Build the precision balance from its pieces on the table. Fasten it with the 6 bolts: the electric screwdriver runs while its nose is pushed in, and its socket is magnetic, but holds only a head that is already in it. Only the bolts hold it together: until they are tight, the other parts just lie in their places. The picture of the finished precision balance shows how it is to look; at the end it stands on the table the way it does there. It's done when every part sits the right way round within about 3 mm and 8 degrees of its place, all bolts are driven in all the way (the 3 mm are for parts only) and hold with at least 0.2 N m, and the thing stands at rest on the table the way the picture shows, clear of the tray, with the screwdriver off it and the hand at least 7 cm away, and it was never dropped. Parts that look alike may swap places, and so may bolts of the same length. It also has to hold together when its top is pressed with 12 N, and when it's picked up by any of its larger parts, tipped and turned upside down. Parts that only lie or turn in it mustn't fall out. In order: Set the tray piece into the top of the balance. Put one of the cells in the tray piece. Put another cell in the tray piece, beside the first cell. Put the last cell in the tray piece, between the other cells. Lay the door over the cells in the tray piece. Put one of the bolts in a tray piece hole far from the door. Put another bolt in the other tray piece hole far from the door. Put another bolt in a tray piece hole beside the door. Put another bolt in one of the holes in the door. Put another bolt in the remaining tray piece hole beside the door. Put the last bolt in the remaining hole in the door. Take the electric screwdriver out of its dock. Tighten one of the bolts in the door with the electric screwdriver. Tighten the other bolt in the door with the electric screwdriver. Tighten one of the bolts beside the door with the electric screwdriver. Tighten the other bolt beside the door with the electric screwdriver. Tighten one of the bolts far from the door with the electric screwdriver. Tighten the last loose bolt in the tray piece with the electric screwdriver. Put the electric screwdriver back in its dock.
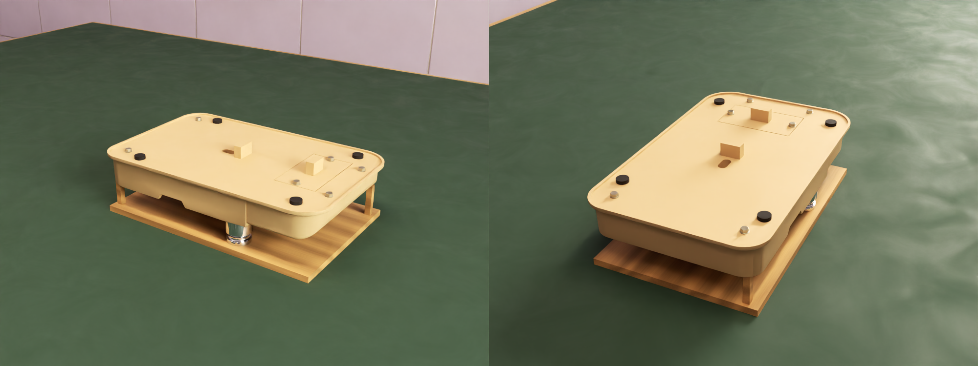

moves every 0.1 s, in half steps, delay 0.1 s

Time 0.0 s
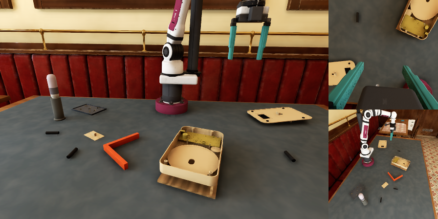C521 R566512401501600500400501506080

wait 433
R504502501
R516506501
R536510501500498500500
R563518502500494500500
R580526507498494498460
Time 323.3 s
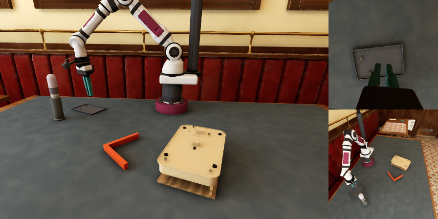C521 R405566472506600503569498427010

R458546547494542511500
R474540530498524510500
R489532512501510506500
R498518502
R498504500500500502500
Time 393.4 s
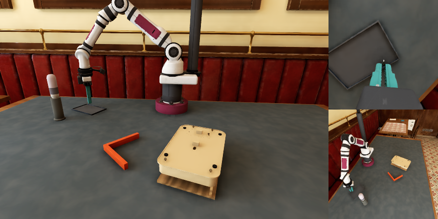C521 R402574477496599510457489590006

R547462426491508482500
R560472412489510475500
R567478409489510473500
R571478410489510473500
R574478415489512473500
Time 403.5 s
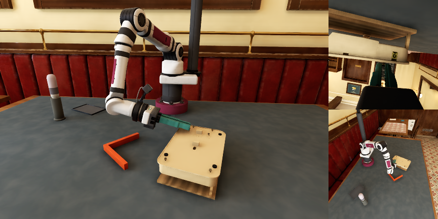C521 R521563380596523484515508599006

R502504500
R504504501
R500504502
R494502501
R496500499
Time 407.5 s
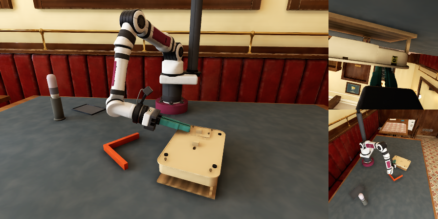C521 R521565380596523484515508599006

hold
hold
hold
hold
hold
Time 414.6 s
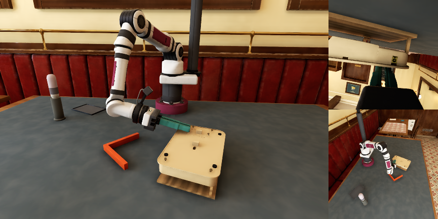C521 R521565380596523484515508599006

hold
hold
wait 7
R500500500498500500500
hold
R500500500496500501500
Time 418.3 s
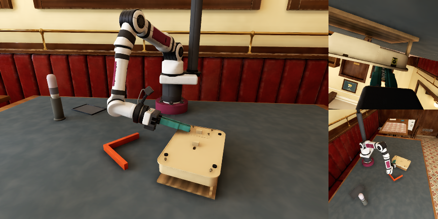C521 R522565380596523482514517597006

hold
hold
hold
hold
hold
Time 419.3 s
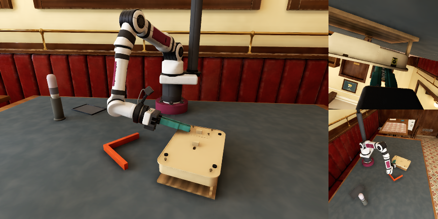C521 R522565380596523482514517597006

hold
hold
hold
hold
hold
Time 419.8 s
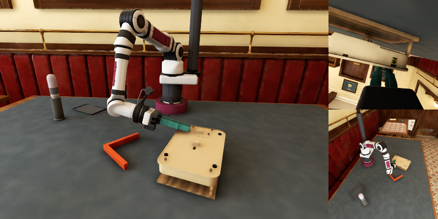C521 R522565380596523482514517597006

hold
hold
hold
hold
hold
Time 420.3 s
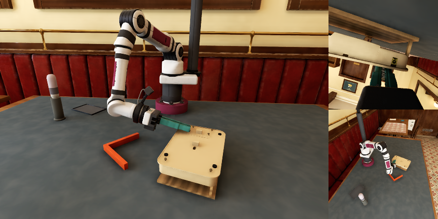C521 R522565380596523482514517597006

hold
hold
hold
hold
hold
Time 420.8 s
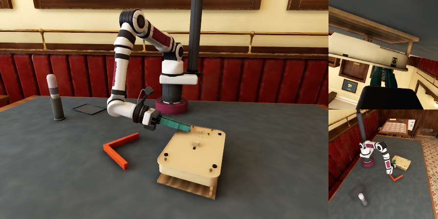C521 R522565380596523482514517597006

hold
hold
hold
hold
hold
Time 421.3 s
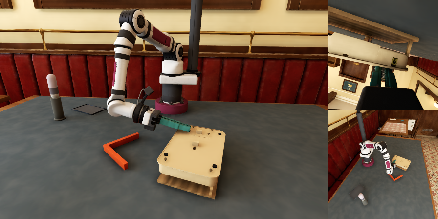C521 R522565380596523482514517597006

hold
hold
hold
hold
hold
R500500500500500500514
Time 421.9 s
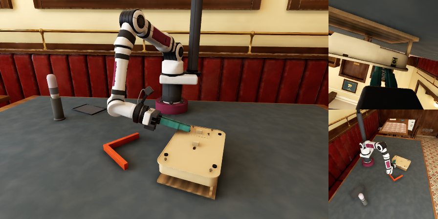C521 R522565380596523482514517597006

R500500500500500500505
hold
hold
hold
hold
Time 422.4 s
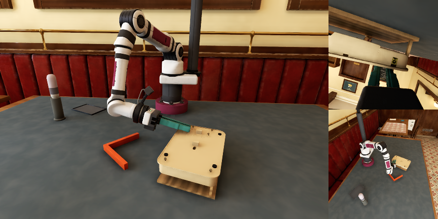C521 R522565380596523482514517597011

hold
R498496500
R496492501
R491488502
R485484501
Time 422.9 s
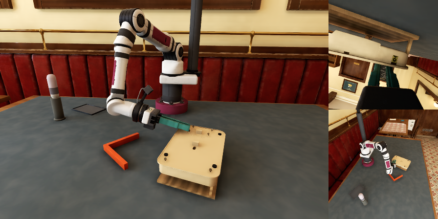C521 R521563381596523482515517597011

R481478502
R476472506
R476474506
R479482502
R488490500
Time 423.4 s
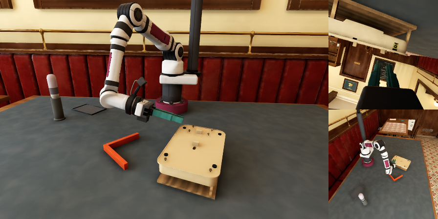C521 R515557382596523482515517597011

hold
hold
hold
hold
hold
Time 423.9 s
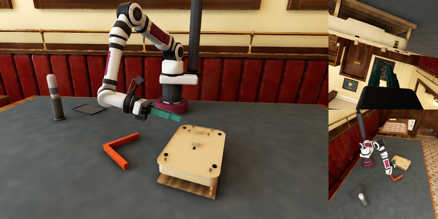C521 R514557382596523482514517597011

hold
hold
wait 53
R498494502
R493484503500500502500
R479476504497498507500
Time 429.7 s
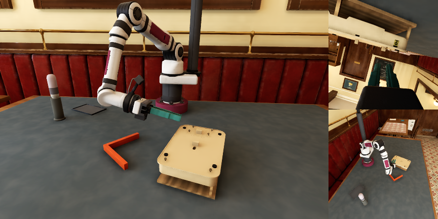C521 R514555382595523482514517597011

R451476511492496521500
R426476516488494530540
R410474521487494536540
R402470524488494538540
R399468525490494539540
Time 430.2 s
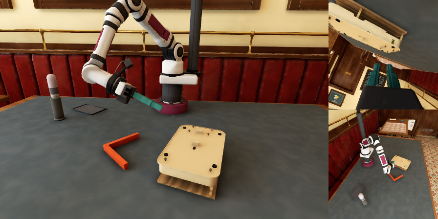C521 R494548387586547482504530595028

R397466527493494537527
R399464529495496536500
R400464531495496536500
R401464530497496536500
R399462527497498534500
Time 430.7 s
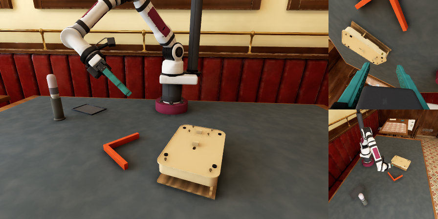C521 R466538395567572481490534593055

R400460531499498535500
R401460536499498535500
R401462538501498535500
R401466540501500535500
R400470542501500535500
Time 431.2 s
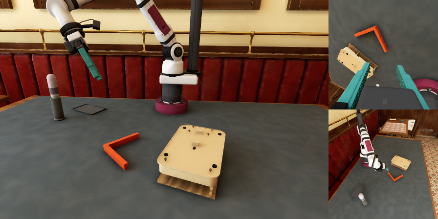C521 R439528404541589481479530593055

R399476546503500535500
R400484552505502536500
R402490554505502536500
R401496556505502536500
R403504559507502536500
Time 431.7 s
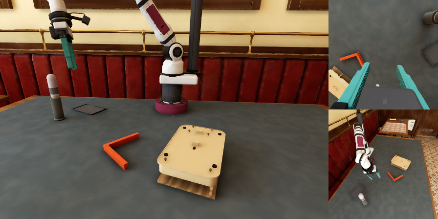C521 R413524418511598484473519594055

R406514563509502536500
R412520564509502536500
R423524562510502534500
R439524553509502528500
R456518538506502520500
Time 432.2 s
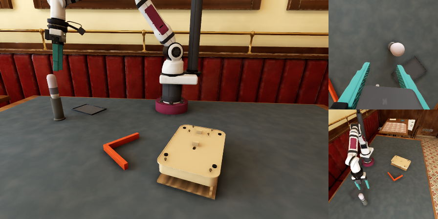C521 R392529435482598491471504596055

R473510521504502511500
R488506510
R497502504502500502500
hold
hold
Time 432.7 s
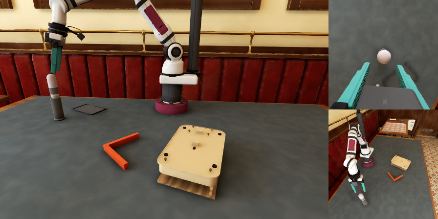C521 R388530438477597493472500596055

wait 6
R500502500
R496508497
R493520497
R488534498
R486546497
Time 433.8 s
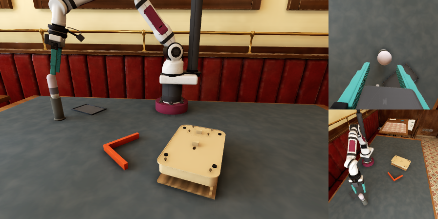C521 R387533437477597493472500596055

R486554497
R487554495
R488548498500500502500
R488540498
R490536498
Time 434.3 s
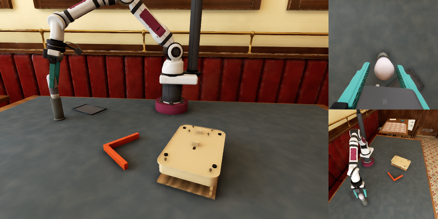C521 R383547437477597493472500596055

R493532497
R494528497
R496520497
R498512500
hold
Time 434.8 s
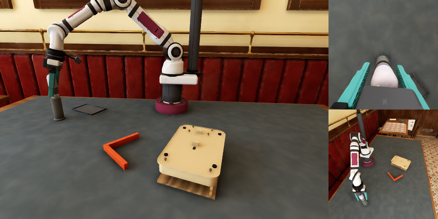C521 R382554436477597493472500596055

hold
R500498500500500500460
R500498500500500500460
R500500500500500500460
R500500500500500500460
R500500500500500500464
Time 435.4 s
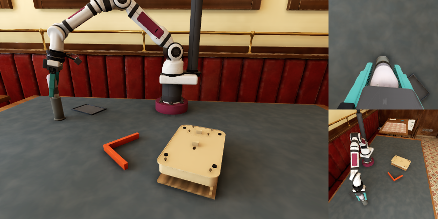C521 R382555436477597493472500596033

hold
hold
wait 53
R500494498
R500482498
R500462498
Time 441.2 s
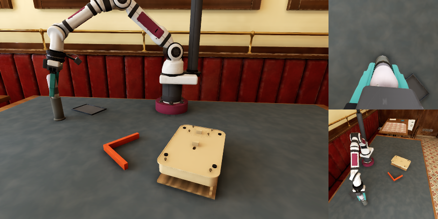C521 R382554436477597493472500596033

R502438500
R502422500
R498414500
R496410497
R496410497
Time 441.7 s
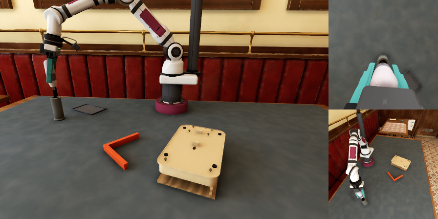C521 R382535436477597493472500596033

R503418486500498500500
R516432462500494500500
R530448441500490500500
R546466423500488500500
R557478415500486498500
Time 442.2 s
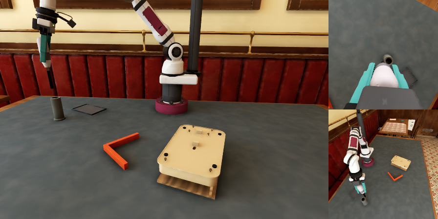C521 R386517426477597492467500594033

R565484415500486498500
R571484416500486500500
R573488418498484498500
R572490422498484498500
R574494425500484498500
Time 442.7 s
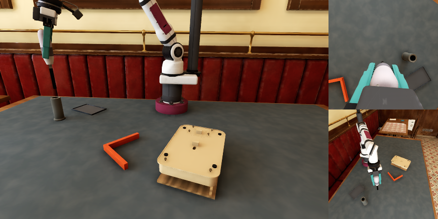C521 R405513403479597490454499589033

R579496428500484498500
R584498433498484500500
R590500438498482500500
R592500445500482498500
R595500451500482498500
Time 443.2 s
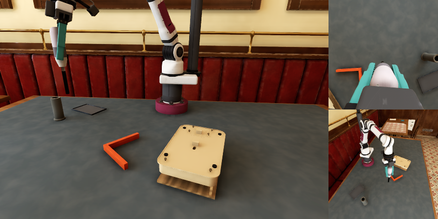C521 R427513385480597487441499581033

R596500456500484498500
R599502460498484498500
R603506465498482498500
R606508470500482498500
R607508476500482498500
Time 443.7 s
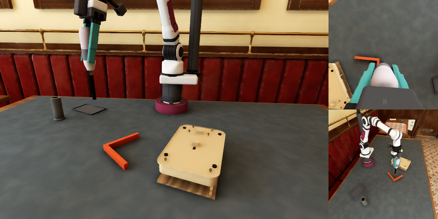C521 R454514374482597485430499571033

R607510484498482498500
R608512488498480498500
R609514493500480498500
R609516497500482498500
R610518501500482498500
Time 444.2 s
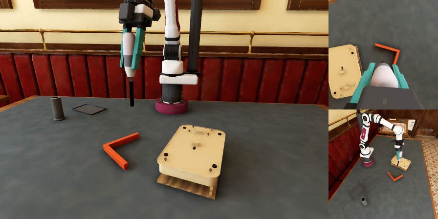C521 R483517371485597482419498558033

R609520507500480498500
R604520512499480496500
R600522520499480496500
R593530524500480498500
R577544525500484498500
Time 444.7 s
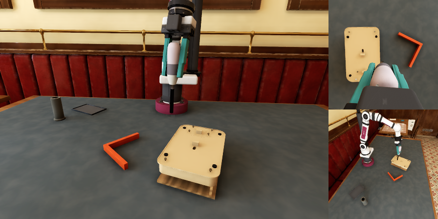C521 R511523374489597478410499543033

R555550521501488496500
R528542512
R511528506500498498500
hold
hold
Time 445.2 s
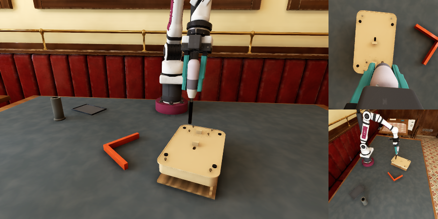C521 R521533377491597478407500536033

hold
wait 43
R500504500
R500514502
R499518504
R499516504
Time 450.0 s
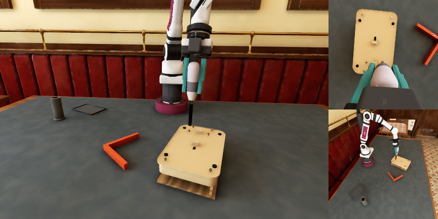C521 R521536378491597478407500536033

R502512502
R501510504
R500506502
R500506502
R500506500
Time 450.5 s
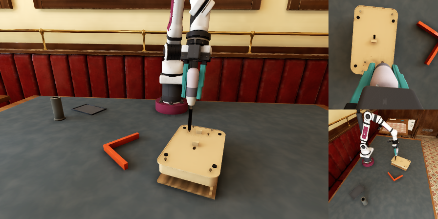C521 R521539378491597478407500536033

R502506502
R502510502
R502512502
R502512500
R500510500
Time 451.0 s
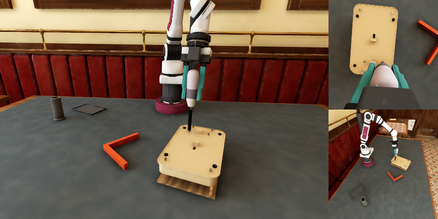C521 R521540379491597478407499536033

hold
R500508500
hold
hold
hold
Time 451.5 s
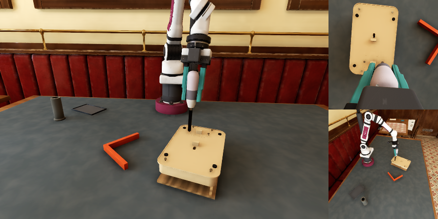C521 R521541379491597478407500536033

hold
hold
hold
hold
hold
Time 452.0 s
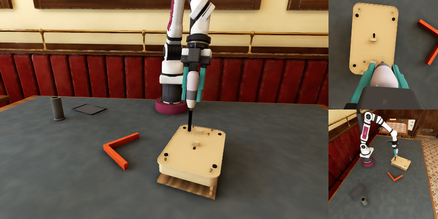C521 R521541379491597478407500536033

hold
R500506500
R500508500
R498508500
hold
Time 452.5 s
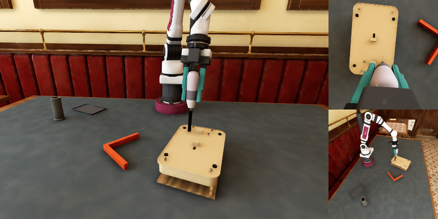C521 R521541379491597478407500536033

hold
R500508500
hold
R500508498
hold
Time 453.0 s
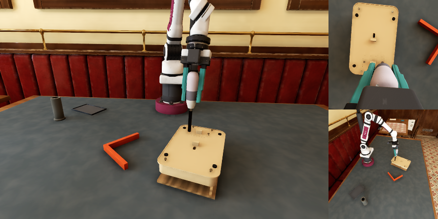C521 R521541379491597478407500536033

R500508500
hold
R498508500
hold
hold
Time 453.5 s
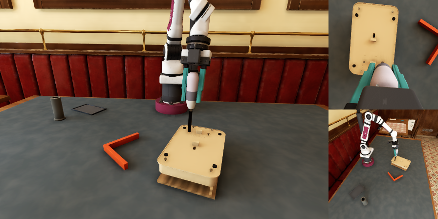C521 R521542379492597478407500536033

hold
hold
hold
hold
hold
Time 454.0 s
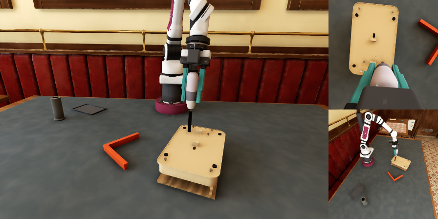C521 R521542379492597478407500536033

hold
hold
hold
R500506500
R502500500501500504500
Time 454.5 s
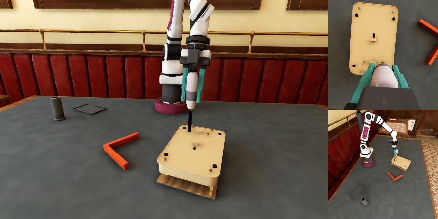C521 R521542379492597478407500536033

R506496499502500509500
R513500496505500515500
R518504493508500520500
R522506490510500522500
R525506489510500524500
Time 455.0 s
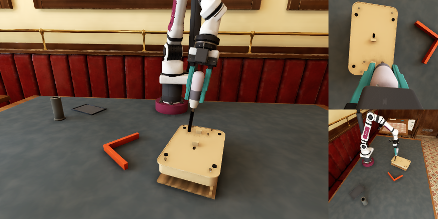C521 R524541378478596483408486536033

R527508489510500524500
R527508489508498522500
R525510489506498520500
R522508490507500518500
R518508493504500511500
